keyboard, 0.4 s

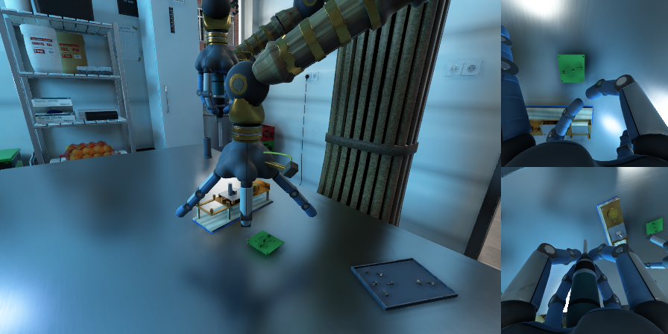R -97 58 745, 0 100 3, -39 2 -92, 26, tips 0 -22 176, 23 0 175, 0 24 176, -23 0 176. L -7 273 455, 0 100 1, 2 1 -100, 14, tips 0 17 163, 146 0 157, 0 -17 163, -144 0 160. Base. Camera 345, 0 32 95, 100 -1 0

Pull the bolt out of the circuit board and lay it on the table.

R> x15 L> a2 f3 w1 x1
